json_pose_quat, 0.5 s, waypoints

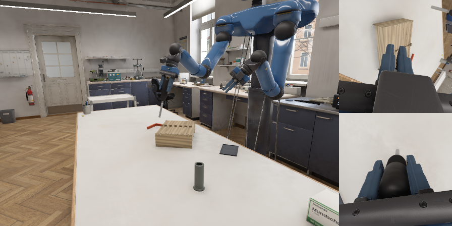R 732 -133 380, 36 -3 -93, 40 -90 19, 36. L 508 108 372, 47 -51 -72, 32 -67 67, 7. Base. Camera 1428 722 501, -63 -74 -23, -76 65 -2
{"right": {"position": [0.732, -0.133, 0.380], "rotation": [0.057, 0.958, 0.220, 0.176], "gripper": 0.036}, "left": {"position": [0.508, 0.108, 0.372], "rotation": [0.328, 0.897, 0.240, 0.173], "gripper": 0.007}, "base": [0.000, 0.000, 0.000]}

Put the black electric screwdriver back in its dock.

{"right": {"position": [0.732, -0.131, 0.385], "rotation": [0.052, 0.956, 0.219, 0.185], "gripper": 0.028}, "left": {"position": [0.507, 0.108, 0.371], "rotation": [0.325, 0.898, 0.238, 0.176], "gripper": 0.009}}
